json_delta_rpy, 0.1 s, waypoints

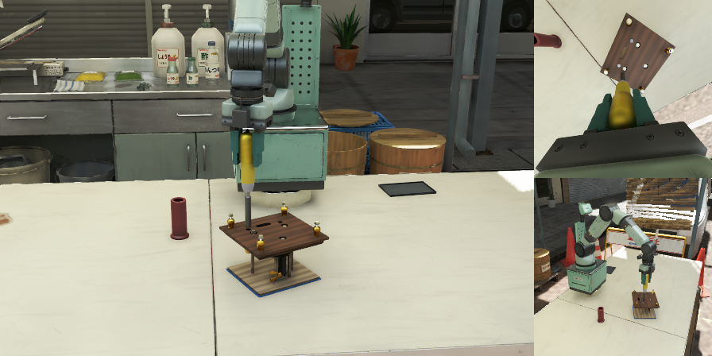R 502 -122 279, 1 0 -100, 43 91 0, 35. Camera 1838 -211 707, -94 9 -33, 9 100 1

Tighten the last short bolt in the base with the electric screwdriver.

{"arm": {"position": {"x": -0.4, "y": -1.2, "z": 0.9}, "grip": 0.00}}
